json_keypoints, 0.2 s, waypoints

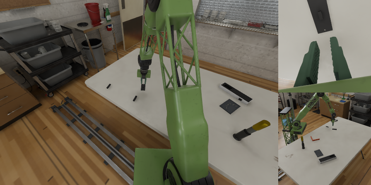R 731 182 85, 1 1 -100, -5 -100 -1, 22. Base. Head 2 48. Camera 19 197 747, 67 2 -74, 3 -100 0
{"arm": {"points": [729.8, 181.1, 204.9, 731.7, 202.8, 85.0, 729.8, 161.1, 84.7]}, "base": [0.0, 0.0, 0.000], "head": [0.034, 0.836]}

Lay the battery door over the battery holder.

{"arm": {"points": [736.9, 179.8, 192.4, 738.7, 201.5, 72.5, 736.8, 159.9, 72.2]}, "base": [-0.1, 0.0, 0.000]}
